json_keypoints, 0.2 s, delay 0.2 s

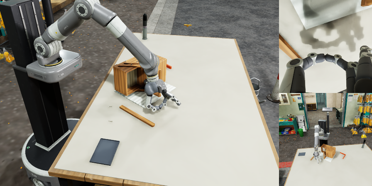R 736 80 31, 25 -2 -97, 55 82 13, 0, tips 0 -13 158, 30 112 167, 0 8 159, -30 107 170. Base. Camera 1168 -934 855, -40 73 -55, 88 48 0
{"arm": {"points": [706.3, 81.7, 146.8, 730.9, 71.3, 29.3, 741.9, 87.7, 31.9], "thumb": [0.0, -12.8, 157.7], "index": [30.3, 112.4, 167.2], "middle": [0.0, 8.4, 159.2], "ring": [-30.3, 107.0, 169.8]}, "base": [0.0, 0.0, 0.000]}

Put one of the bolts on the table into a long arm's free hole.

{"arm": {"points": [706.6, 81.7, 150.1, 730.8, 71.3, 32.6, 741.9, 87.8, 35.1], "thumb": [0.0, -11.5, 156.2], "index": [30.3, 105.6, 171.3], "middle": [0.0, 6.2, 157.7], "ring": [-30.3, 105.8, 170.7]}}
